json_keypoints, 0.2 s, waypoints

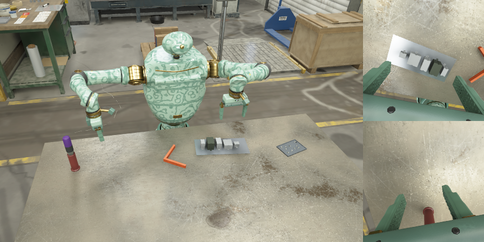R 451 -448 208, 2 9 -100, 99 10 3, 64. L 512 216 279, 0 0 -100, 0 -100 0, 110. Base. Camera 1582 -277 1090, -79 17 -59, 20 98 1
{"right": {"points": [448.4, -459.3, 327.3, 408.9, -452.5, 206.6, 492.9, -444.2, 209.0]}, "left": {"points": [511.6, 216.0, 399.3, 512.0, 150.8, 279.4, 511.6, 280.8, 279.2]}, "base": [0.0, 0.0, 0.000]}

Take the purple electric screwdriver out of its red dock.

{"right": {"points": [451.7, -508.2, 343.1, 410.9, -507.9, 222.6, 494.5, -496.7, 223.9]}, "left": {"points": [512.5, 216.0, 398.7, 512.7, 150.8, 278.8, 512.3, 280.8, 278.7]}, "base": [0.0, -0.1, 0.000]}
